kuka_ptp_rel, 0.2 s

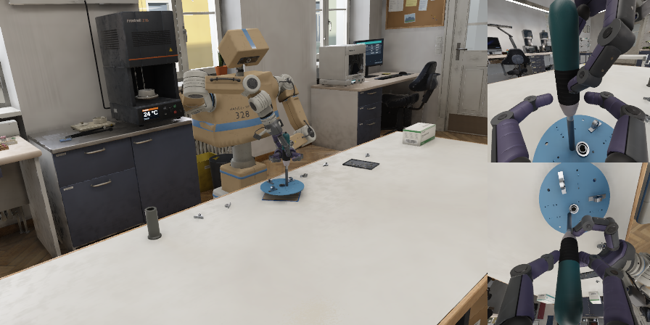R joints 118 32 -109 102 -55 18 7, 447 -131 182, 15 39 -91, -94 35 0, 24, tips 0 -20 145, 0 21 146. L joints 33 3 -77 93 30 -22 112, 454 -135 149, 74 -68 1, -68 -74 0, 44, tips 0 30 130, 0 -31 131. Torso joints 421. Base. Camera 1533 -1213 643, -74 59 -31, 64 77 -7

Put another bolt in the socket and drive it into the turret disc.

R: PTP_REL {A1 0.09, A2 0.00, A3 0.09, A4 0.15, A5 -0.06, A6 -0.01, A7 0.16}
R: GRIP(9.1)
L: GRIP(44.3)
